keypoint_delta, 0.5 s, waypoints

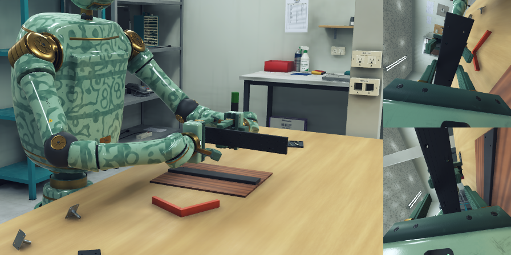R 54 333 1537, 44 0 90, 0 100 0, 80. L 90 335 1540, -44 -1 -90, -2 100 0, 47. Base. Camera 502, 0 20 98, 100 -2 0

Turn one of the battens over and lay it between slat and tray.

R422421405509622517468600434 L534475608529581534487612503
